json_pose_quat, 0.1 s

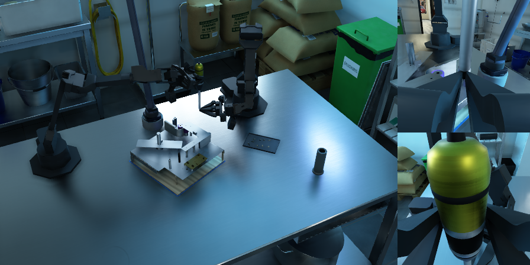R 194 162 326, -12 93 -34, 99 12 0, 34. L 200 164 159, -44 -89 -14, -90 44 0, 3. Camera 1635 -504 1308, -71 32 -63, 42 91 -1
{"right": {"position": [0.194, 0.162, 0.326], "rotation": [0.429, -0.542, -0.615, -0.380], "gripper": 0.034}, "left": {"position": [0.200, 0.164, 0.159], "rotation": [0.558, 0.400, -0.640, 0.344], "gripper": 0.003}}

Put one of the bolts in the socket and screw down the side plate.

{"right": {"gripper": 0.029}, "left": {"position": [0.199, 0.165, 0.162], "rotation": [0.558, 0.398, -0.642, 0.344], "gripper": 0.002}}
